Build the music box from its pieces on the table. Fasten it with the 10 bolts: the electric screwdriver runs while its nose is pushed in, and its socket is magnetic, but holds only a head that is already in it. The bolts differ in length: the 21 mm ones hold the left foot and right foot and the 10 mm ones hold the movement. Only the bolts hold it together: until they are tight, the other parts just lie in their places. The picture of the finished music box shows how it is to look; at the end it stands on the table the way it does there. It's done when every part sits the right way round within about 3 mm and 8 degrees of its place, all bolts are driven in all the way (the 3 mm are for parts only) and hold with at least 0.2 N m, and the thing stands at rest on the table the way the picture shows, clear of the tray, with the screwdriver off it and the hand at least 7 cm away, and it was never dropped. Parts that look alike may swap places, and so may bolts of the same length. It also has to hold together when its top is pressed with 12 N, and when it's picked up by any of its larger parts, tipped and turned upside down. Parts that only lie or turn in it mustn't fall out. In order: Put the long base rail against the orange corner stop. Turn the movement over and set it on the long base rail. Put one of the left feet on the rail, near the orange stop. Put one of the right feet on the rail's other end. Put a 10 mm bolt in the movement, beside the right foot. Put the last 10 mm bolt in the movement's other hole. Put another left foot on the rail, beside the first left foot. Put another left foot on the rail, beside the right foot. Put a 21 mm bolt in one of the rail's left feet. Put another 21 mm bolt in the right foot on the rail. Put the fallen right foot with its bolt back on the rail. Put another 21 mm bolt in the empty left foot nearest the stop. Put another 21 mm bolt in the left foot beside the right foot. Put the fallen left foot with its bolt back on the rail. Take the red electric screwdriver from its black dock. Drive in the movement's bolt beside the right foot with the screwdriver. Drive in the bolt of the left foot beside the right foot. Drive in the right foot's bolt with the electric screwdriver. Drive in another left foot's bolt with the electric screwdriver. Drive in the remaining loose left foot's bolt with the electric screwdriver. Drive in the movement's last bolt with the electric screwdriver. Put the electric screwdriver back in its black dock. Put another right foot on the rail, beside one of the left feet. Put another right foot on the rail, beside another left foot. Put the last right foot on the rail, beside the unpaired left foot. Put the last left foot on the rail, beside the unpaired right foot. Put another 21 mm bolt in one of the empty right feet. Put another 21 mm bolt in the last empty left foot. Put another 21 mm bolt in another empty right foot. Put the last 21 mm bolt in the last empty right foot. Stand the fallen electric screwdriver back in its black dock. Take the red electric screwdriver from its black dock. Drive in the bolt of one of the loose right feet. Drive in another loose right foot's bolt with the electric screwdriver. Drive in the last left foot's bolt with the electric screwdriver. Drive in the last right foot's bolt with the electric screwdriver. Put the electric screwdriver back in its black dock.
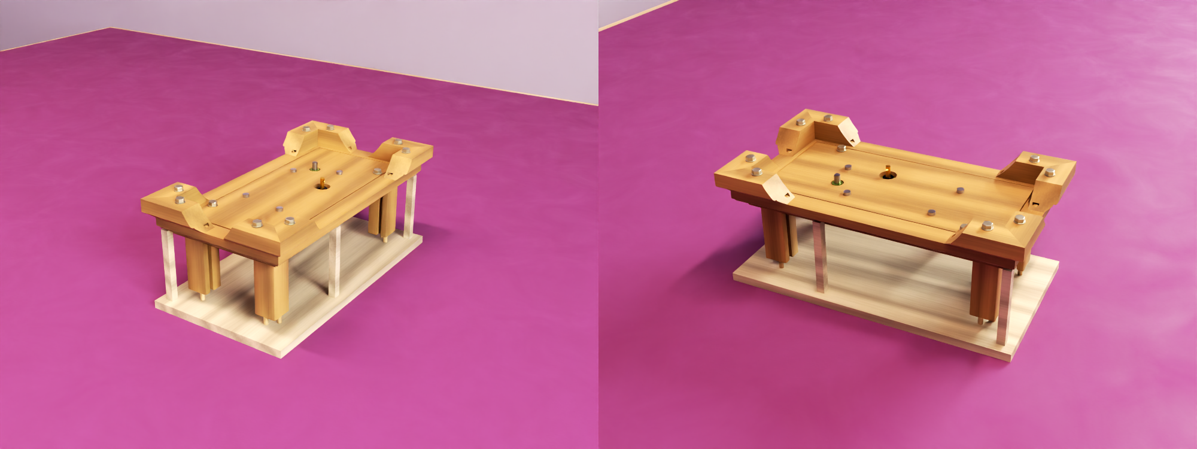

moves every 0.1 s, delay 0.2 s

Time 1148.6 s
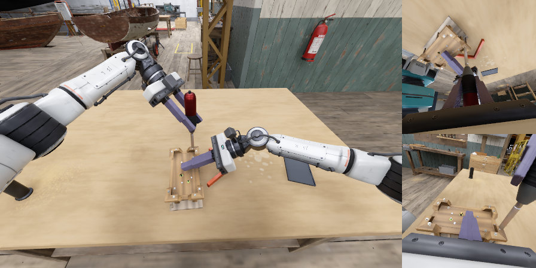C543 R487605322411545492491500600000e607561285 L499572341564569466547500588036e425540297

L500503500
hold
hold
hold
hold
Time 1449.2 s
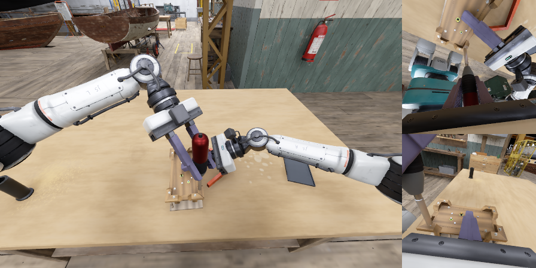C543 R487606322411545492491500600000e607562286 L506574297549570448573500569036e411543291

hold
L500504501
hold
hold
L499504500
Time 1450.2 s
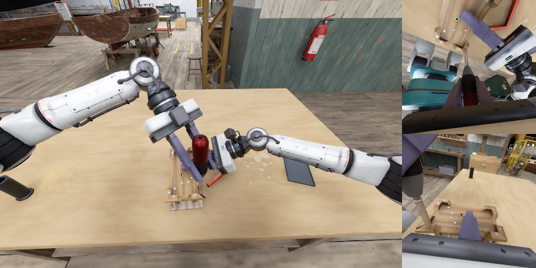C543 R487606322411545492491500600000e607562286 L506575297550569448573498569036e410544291

hold
hold
L498505501
hold
L499504501
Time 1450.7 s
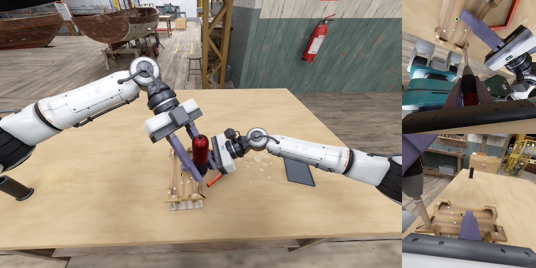C543 R487606322411545492491500600000e607562286 L506575297550569448573498569036e410544291

hold
L500502501
L500501501
L500501500
L500500500
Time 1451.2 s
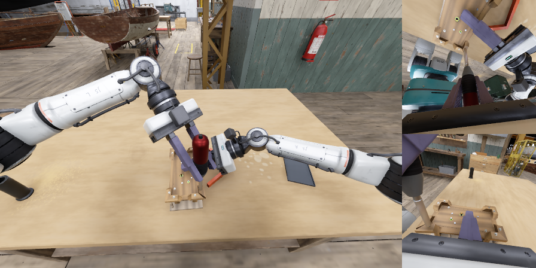C543 R487606322411545492491500600000e607562286 L506574297550570449573499569036e411543291

hold
L500500501
hold
hold
hold
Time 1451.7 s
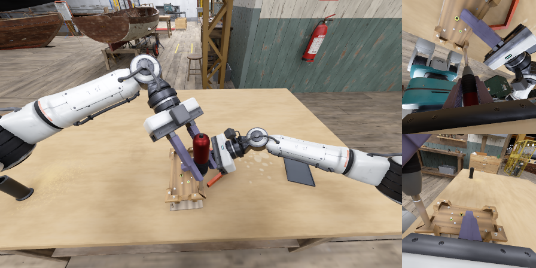C543 R487606322411545492491500600000e607562286 L506574297550570449573499569036e411543292

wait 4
L499500500
L499499501
L499498501
L498498501
L499499501
L499501501
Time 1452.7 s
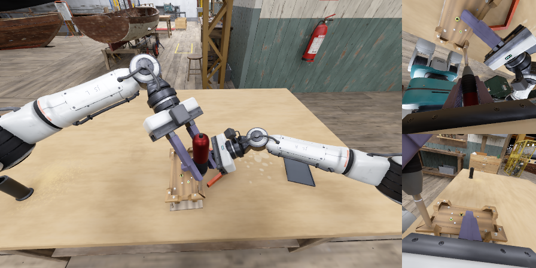C543 R487606322411545491491500600000e607562285 L506574297549570449573499569036e411543291

hold
hold
hold
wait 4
L500499501
hold
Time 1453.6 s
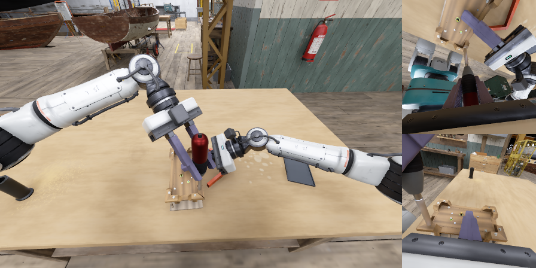C543 R487606322411545492491500600000e607562285 L505574297550570449573499569036e410543291

L500498500
L500499500
L500500500
L500501501
L499501501
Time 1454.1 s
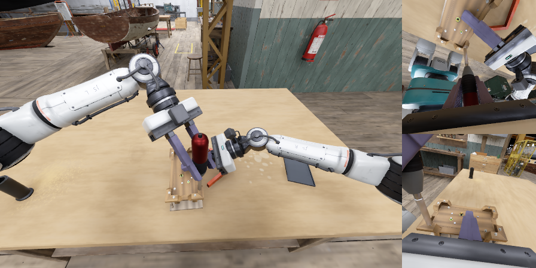C543 R487606322411545492491500600000e607562285 L505574297549570449573499569036e411543291

hold
hold
hold
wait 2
L500500501
L500499501
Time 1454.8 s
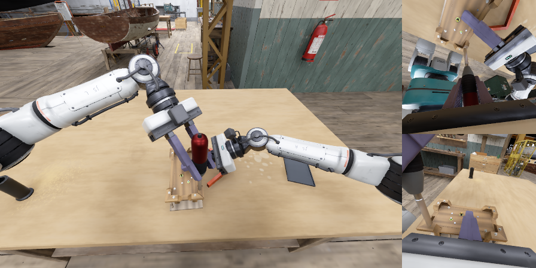C543 R487606322411545492491500600000e607562285 L505574297550570449573499569036e410543291

L500498500
L500499500
L500500501
L500501501
hold
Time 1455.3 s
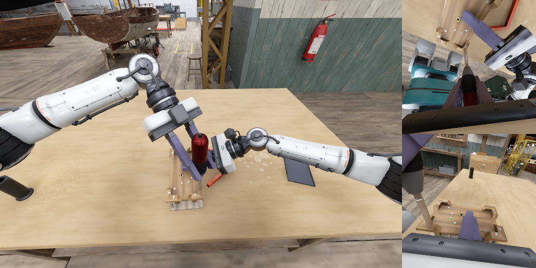C543 R487606322411545492491500600000e607562285 L505574297549570449573499569036e410543291

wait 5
L500500500
L500499500
L500498500
hold
L500499500
L500501500
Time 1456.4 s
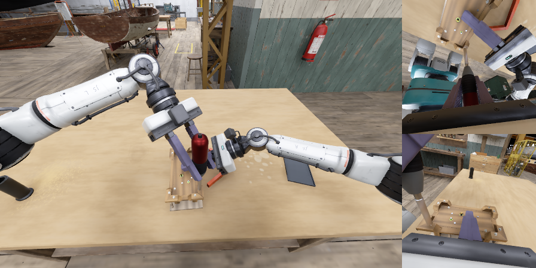C543 R487606322411545492491500600000e607562285 L505574297549570449573499569036e410543291

hold
hold
L500500501
hold
hold
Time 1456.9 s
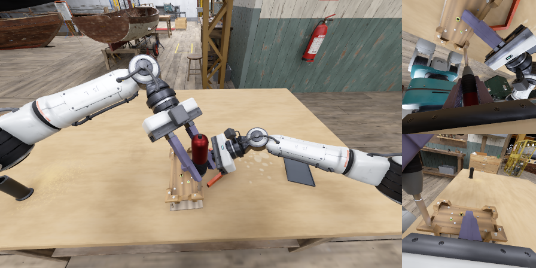C543 R487606322411545492491500600000e607562285 L505574297550570449573499569036e410543291

hold
L500499501
L500497501
L500495501
hold
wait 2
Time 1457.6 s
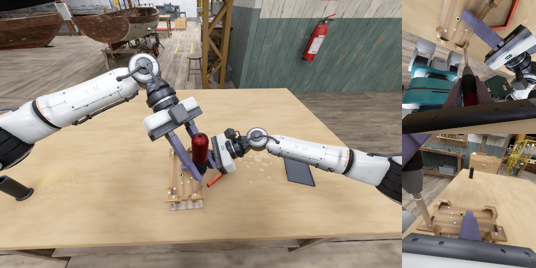C543 R487606322411545492491500600000e607562285 L506573297549570449573499569036e411542291

hold
hold
hold
hold
hold
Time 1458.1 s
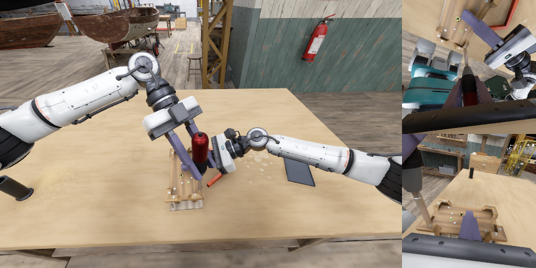C543 R487606322411545492491500600000e607562285 L506573297549570449573499569036e411542291

hold
hold
hold
hold
hold
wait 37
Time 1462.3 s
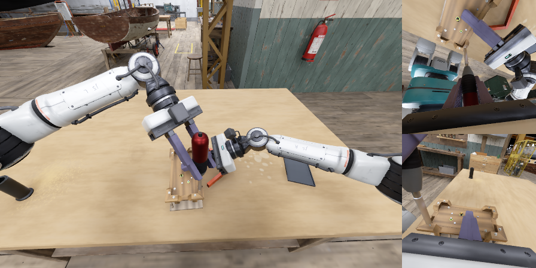C543 R487606322411545492491500600000e607562285 L506573297550570449573499569036e411542291

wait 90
L499500501
hold
hold
L500501501
L500502501
L500502501
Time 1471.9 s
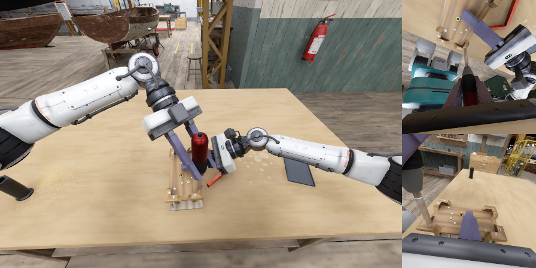C543 R487606322411545492491500600000e607562285 L505573297550570449573499569036e410543291

L500501501
L500502501
hold
hold
hold
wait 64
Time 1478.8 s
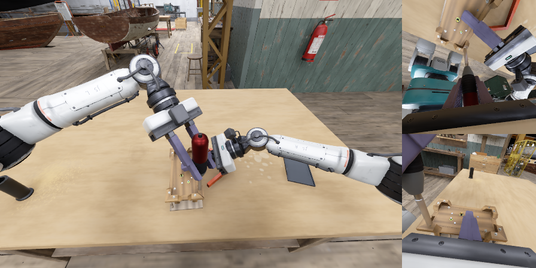C543 R487606322411545492491500600000e607562286 L506574297550570448573499569036e411543291

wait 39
L499502501
L499503501
L499504501
hold
hold
L499504501
hold
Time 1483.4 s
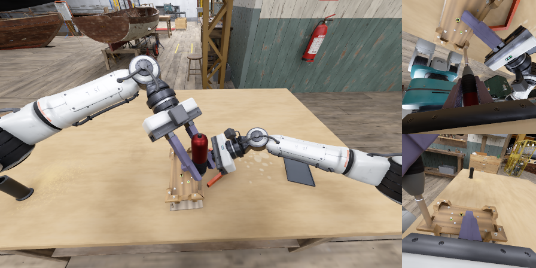C543 R487606322411545492491500600000e607562286 L505574297550570448573499569036e410543291

L499504501
hold
L499505500
hold
hold
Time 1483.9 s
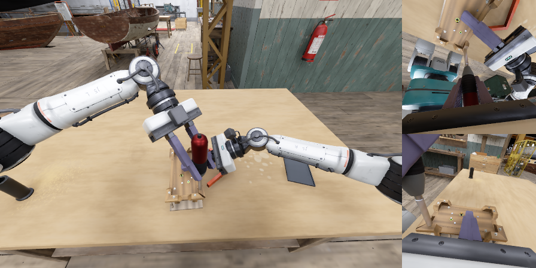C543 R487606322411545492491500600000e607562286 L505575297550569449573498569036e410544291

hold
hold
hold
hold
hold
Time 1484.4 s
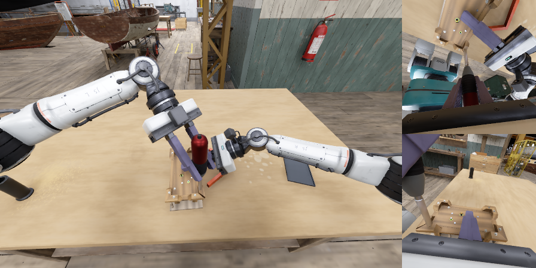C543 R487606322411545492491500600000e607562286 L505575297550570449573498569036e410544291

L499505501
hold
L499504500
L498502500
L498501500
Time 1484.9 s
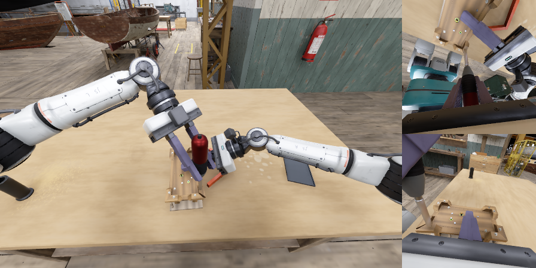C543 R487606322411545492491500600000e607562286 L506575297550569449573498569036e410544291

L498501501
L499501501
L499501501
hold
hold
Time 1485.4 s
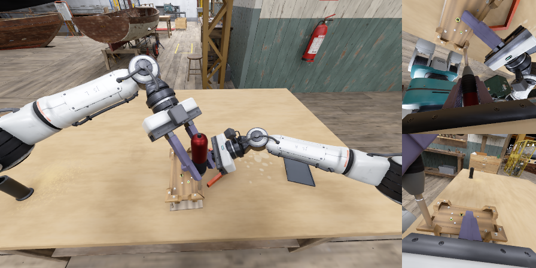C543 R487606322411545492491500600000e607562286 L505574297550570448573499569036e410543291

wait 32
L500500501
L500499501
L499499500
hold
hold
hold
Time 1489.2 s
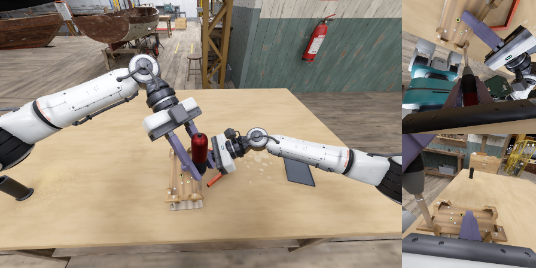C543 R487606322411545491491500600000e607562285 L505574297550570449573499569036e410543291

hold
L500500501
L500501501
hold
hold
hold
